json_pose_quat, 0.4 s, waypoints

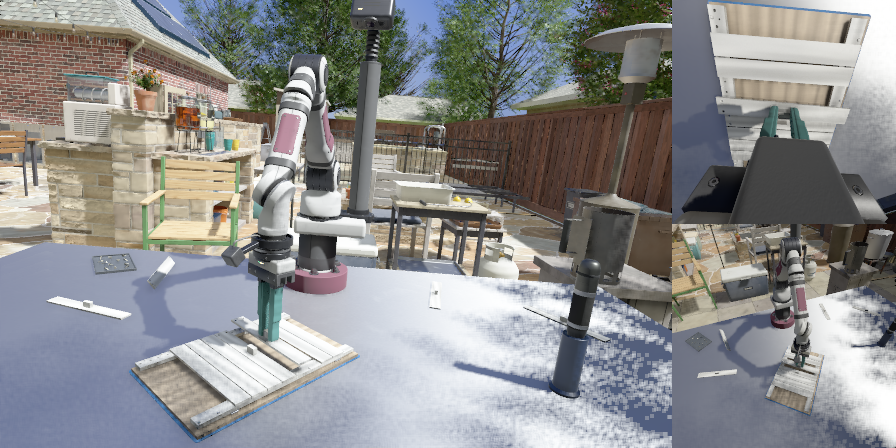R 394 -54 51, 0 0 -100, 67 74 0, 17. Camera 1064 57 396, -98 -1 -21, -3 100 7
{"arm": {"position": [0.394, -0.054, 0.051], "rotation": [0.002, -0.362, -0.932, 0.000], "gripper": 0.017}}

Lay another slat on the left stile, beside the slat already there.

{"arm": {"position": [0.396, -0.058, 0.041], "rotation": [-0.001, -0.358, -0.934, 0.002], "gripper": 0.000}}
